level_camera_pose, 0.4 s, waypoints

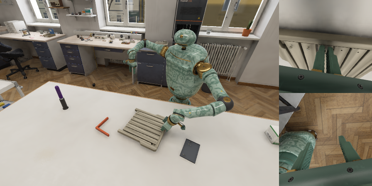R -78 672 1335, 0 100 0, -62 0 78, 58. L 172 776 636, -34 91 25, -60 0 -80, 6. Base. Camera 823, 0 58 81, 100 0 0
R480668584500600500438500578058 L543694409466591525440500420006 B500500500

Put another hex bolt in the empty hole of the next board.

R481668584 L543695409467591524440500420000
